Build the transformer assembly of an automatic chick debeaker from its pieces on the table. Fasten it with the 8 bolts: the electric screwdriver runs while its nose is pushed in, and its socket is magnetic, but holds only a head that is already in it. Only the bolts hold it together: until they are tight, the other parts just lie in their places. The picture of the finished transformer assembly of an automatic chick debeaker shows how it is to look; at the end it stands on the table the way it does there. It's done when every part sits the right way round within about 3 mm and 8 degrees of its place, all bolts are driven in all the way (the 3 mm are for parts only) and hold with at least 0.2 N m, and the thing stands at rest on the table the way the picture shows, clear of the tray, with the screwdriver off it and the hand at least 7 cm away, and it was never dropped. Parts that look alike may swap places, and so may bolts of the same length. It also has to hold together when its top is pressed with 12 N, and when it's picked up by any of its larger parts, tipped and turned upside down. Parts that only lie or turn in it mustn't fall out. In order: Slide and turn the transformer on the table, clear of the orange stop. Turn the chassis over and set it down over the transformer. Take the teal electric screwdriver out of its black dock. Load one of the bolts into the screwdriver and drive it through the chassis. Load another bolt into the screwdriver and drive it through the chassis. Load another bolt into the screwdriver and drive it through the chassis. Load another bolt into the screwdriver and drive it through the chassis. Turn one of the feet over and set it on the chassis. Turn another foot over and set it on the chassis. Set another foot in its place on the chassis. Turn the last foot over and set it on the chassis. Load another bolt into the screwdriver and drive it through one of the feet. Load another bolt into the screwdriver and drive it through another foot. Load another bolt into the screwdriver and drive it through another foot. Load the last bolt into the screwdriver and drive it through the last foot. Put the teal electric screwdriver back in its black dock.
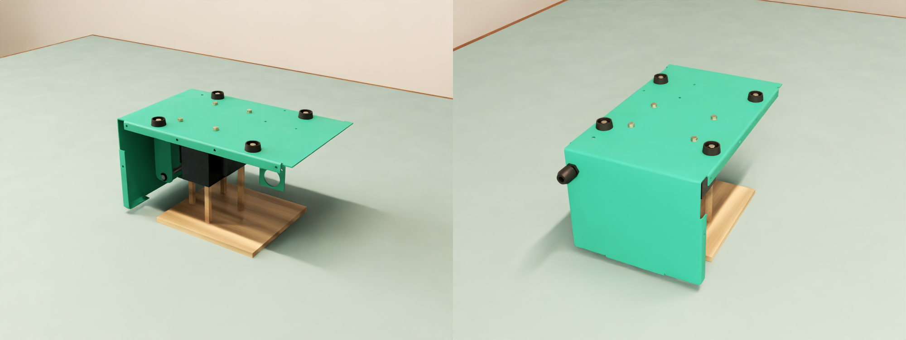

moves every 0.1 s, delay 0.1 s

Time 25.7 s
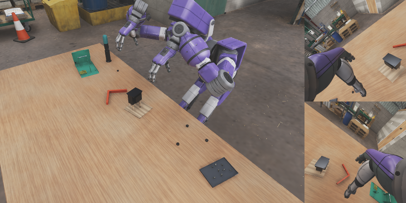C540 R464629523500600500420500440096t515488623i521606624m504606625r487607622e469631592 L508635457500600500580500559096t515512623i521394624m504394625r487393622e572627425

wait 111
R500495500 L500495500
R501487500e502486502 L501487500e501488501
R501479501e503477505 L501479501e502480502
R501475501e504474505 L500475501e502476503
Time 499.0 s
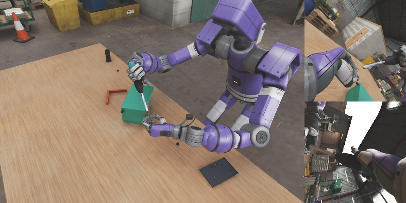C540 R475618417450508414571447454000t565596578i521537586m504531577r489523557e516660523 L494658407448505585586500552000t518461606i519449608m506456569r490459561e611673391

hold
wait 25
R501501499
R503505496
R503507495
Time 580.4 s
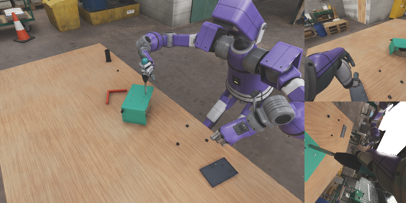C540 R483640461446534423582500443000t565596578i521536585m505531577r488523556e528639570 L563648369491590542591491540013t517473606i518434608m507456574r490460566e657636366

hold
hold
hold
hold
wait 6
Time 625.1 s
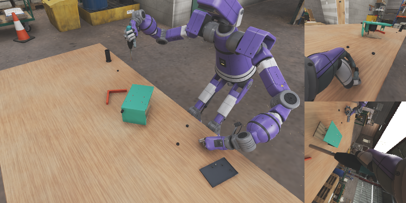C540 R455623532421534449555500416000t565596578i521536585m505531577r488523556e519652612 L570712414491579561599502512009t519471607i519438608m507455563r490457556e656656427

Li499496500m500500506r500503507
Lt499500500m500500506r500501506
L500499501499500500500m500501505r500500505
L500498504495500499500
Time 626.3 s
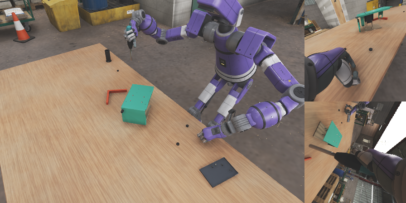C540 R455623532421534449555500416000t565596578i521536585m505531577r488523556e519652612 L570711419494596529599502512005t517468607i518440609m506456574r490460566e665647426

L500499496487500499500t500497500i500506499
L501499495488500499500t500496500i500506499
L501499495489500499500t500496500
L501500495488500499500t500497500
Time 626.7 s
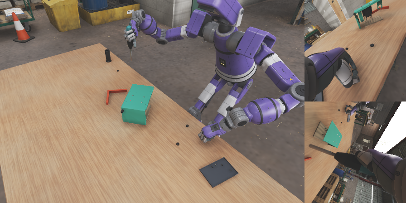C540 R455623532421534449555500416000t565596578i521536585m505531577r488523556e519652612 L570710416496599510599503511000t517465607i519447608m506456574r490460566e666644426

L501500495491500499500t500497500
L502500495496500499500t500497498i501505498r500500499
L502500495t501496497i501505497m500500498r500500498
L501500496t501496497i501505497r500500497
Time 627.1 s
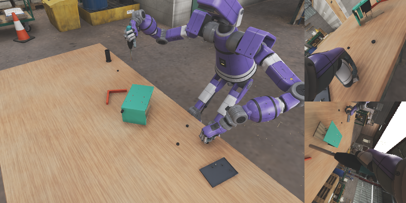C540 R455623532421534449555500416000t565596578i521536585m505531577r488523556e519652612 L570710414497600500599503511000t517462606i519450608m506456574r490460566e667644426

L500496496t501497498i501503498r500500498
L500490494t500502500i499495500r500500501
L501487491t500509502i498487501m500500502r500500502
L501488489t500510501i498484501r500500503
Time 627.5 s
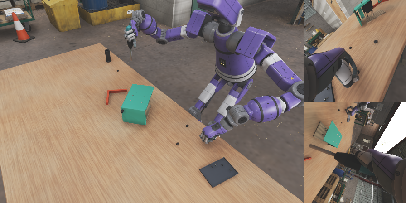C540 R455623532421534449555500416000t565596578i521536585m505531577r488523556e519652612 L570708411497600500599503511000t518462605i519448607m506456572r490460564e667643426

L502489487t499509501i498488501
L502490485i499494500m500500501r500500501
L502492488t500502500
L501496494
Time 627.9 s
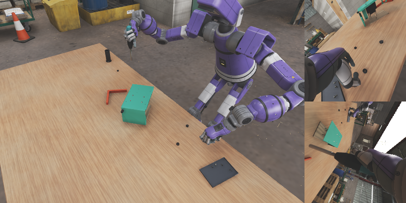C540 R455623532421534449555500416000t565596578i521536585m505531577r488523556e519652612 L571703405497600500599503511012t517472607i517434608m506457574r490460566e667641425

hold
hold
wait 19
L500505505
L498513512e499501500
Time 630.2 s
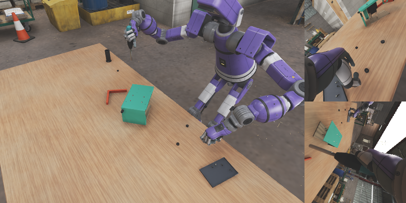C540 R455623532421534449555500416000t565596578i521536585m505531577r488523556e519652612 L571702405497600500599503511012t518472607i517433608m506457574r490460566e667641425

L498518514
L499520512
L499519509
L499514504
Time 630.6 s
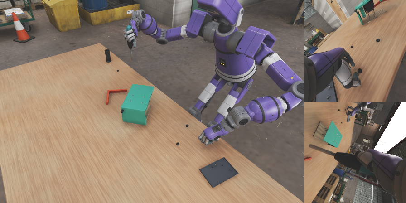C540 R455623532421534449555500416000t565596578i521536585m505531577r488523556e519652612 L570710410498600500599502511012t518472607i517433608m506457574r490460566e666642425

L500509501
hold
hold
hold
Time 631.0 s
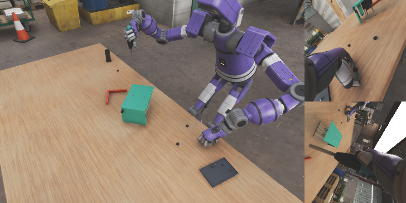C540 R455623532421534449555500416000t565596578i521536585m505531577r488523556e519652612 L570713411497600500599503511012t518472606i517433608m506457574r490460566e665644426

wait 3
Lt500498500i500503500
Lt500495500i501505500
hold
Li501505500
Li500505500
hold
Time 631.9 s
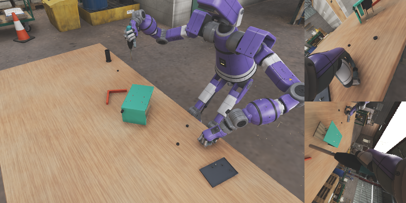C540 R455623532421534449555500416000t565596578i521536585m505531577r488523556e519652612 L570713411497600500599503511006t517468606i518438607m506457574r490460566e665644426

Li499500500
Lt500500499i500501499r500500499
Lt501497498i501504498m500500497r500500497
Lt501495498i501506497
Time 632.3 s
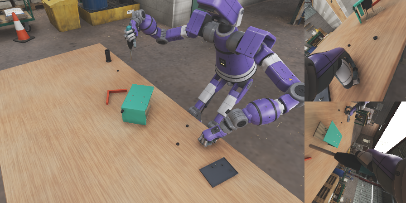C540 R455623532421534449555500416000t565596578i521536585m505531577r488523556e519652612 L570713411497600500599503511004t517468605i518440607m506457574r490460566e665644426

Lm500500497r500500497
Lt500494498i501507498m500500497r500500497
Lm500500497
Lt500495498i501507497m500500497r500500497
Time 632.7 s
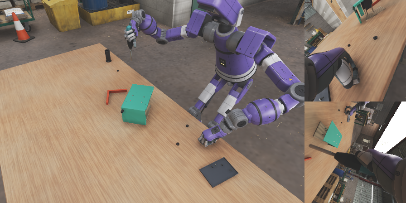C540 R455623532421534449555500416000t565596578i521536585m505531577r488523556e519652612 L570713411497600500599503511003t518467606i518441607m506457570r490460562e665644426

Lm500500497r500499497
Lm500500497
Lm500500497r500499497
Lm500500497
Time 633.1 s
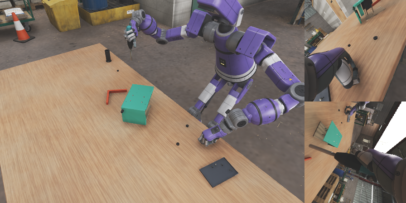C540 R455623532421534449555500416000t565596578i521536585m505531577r488523556e519652612 L570713411497600500599503511003t518467606i518441608m506456566r490459559e665644426

Lm500499498r500499498
L500501500m500499498
L500495500m500499499r500499499
L498487500
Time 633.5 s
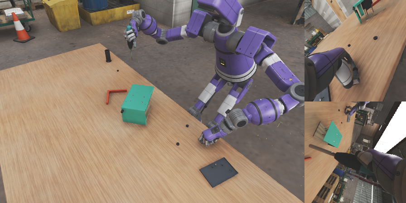C540 R455623532421534449555500416000t565596578i521536585m505531577r488523556e519652612 L570713411498600500599502511004t518467606i518441608m506456563r490458556e665644426

L491481503
L483480508
L474481512
L467482514
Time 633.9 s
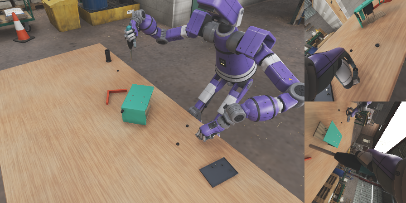C540 R455623532421534449555500416000t565596578i521536585m505531577r488523556e519652612 L565705413497600500599503511004t518467606i518441608m506455563r490457556e664644425

L464483516
L464484516
L465485516
L465486516
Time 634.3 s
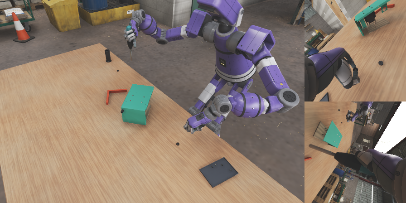C540 R455623532421534449555500416000t565596578i521536585m505531577r488523556e519652612 L549698420497600500599502511004t518467606i518441608m506455563r490457556e651651424

L465485515
L465484516
L465484517
L465484516
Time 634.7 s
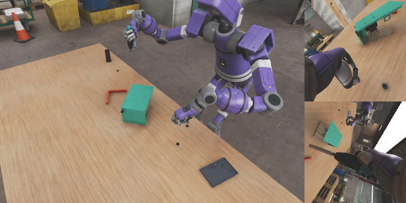C540 R455623532421534449555500416000t565596578i521536585m505531577r488523556e519652612 L534691427498600500599502511004t518467606i518441608m506455563r490457556e635655424

L465483517
L465483517e462495504
L465483517
L465483516
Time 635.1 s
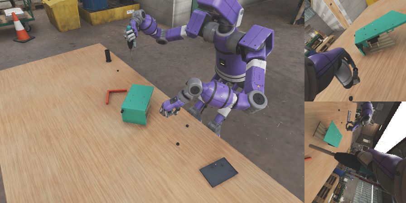C540 R455624532421534449555500416000t565596578i521536585m505531577r488523556e519652612 L518684435498600500599502511004t518467606i518441608m506455563r490457556e618655426

L465484516
L464484517
L465484517
L466485517
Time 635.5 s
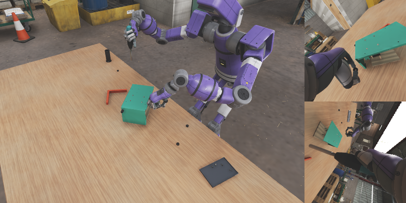C540 R455623532421534449555500416000t565596578i521536585m505531577r488523556e519652612 L503677442498600500599502511004t518467606i518441608m506455563r490457556e601651431

L469491515499500501500
L475498511
L484500507
hold
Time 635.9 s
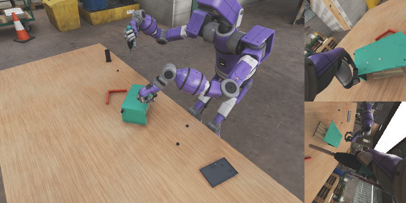C540 R455623532421534449555500416000t565596578i521536585m505531577r488523556e519652612 L490674448498600500599502511004t518467606i518441608m506455563r490457556e587647439

hold
hold
hold
hold
hold
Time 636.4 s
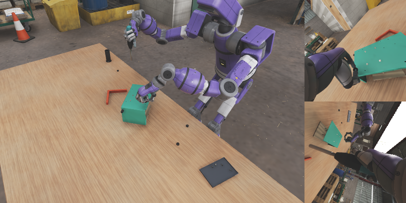C540 R455623532421534449555500416000t565596578i521536585m505531577r488523556e519652612 L490674449497600500599503511004t518467606i518441608m506455563r490457556e586647439

Lt500494497
hold
hold
hold
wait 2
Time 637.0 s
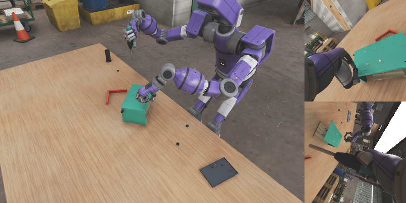C540 R455623532421534449555500416000t565596578i521536585m505531577r488523556e519652612 L490674448497600500599503511004t517467606i518441608m506455563r490457556e586647439

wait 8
L500500501
L499506505
L498512510
L498515512
L498515510
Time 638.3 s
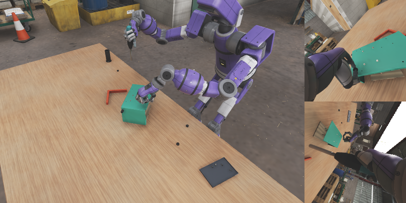C540 R455623532421534449555500416000t565596578i521536585m505531577r488523556e519652612 L489678451497600499599503511004t517467606i518441608m506455563r490457556e586649440

L499513505
L500510502
L500506501
hold
